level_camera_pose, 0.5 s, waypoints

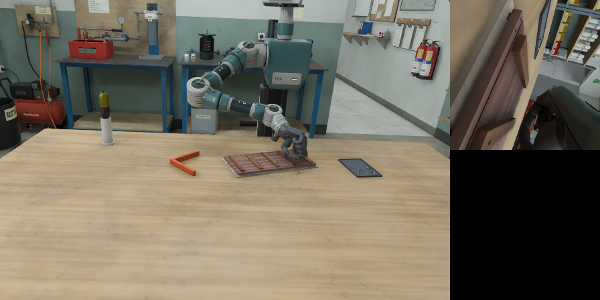R 269 488 1114, -20 46 -86, 98 1 -22, 0, tips 18 40 106, 19 53 108, 6 44 71, -10 41 63, -22 40 57. Base. Camera 527, 2 38 92, 100 -4 0
R567622528480546414598501478000t500500500i500500500m500500500r500500500l500500500 B500500500

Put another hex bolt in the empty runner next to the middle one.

R567624529480546414598501478000t500501499i500499499m500500499
